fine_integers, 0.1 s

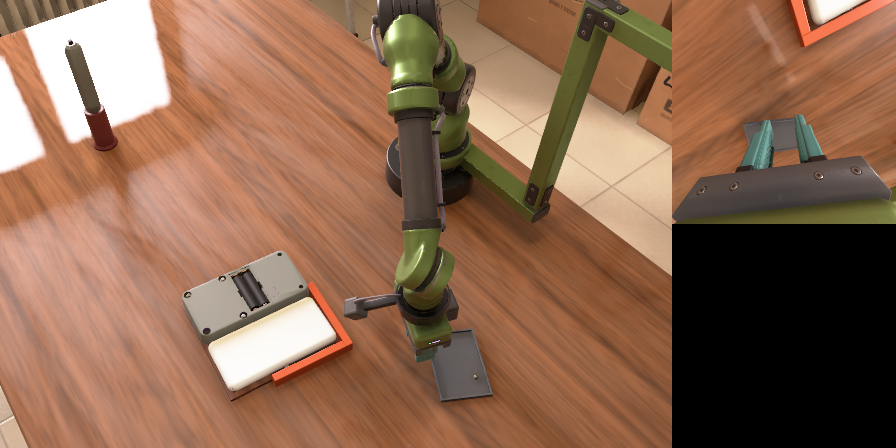R 289 293 67, -15 -6 -99, -36 -93 11, 32. Camera 687 625 912, -39 -52 -76, -80 59 0
28856,29304,6677,29935,-5665,-2050,3179

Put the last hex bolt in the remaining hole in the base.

28355,30405,6636,30492,-3457,-1378,3179
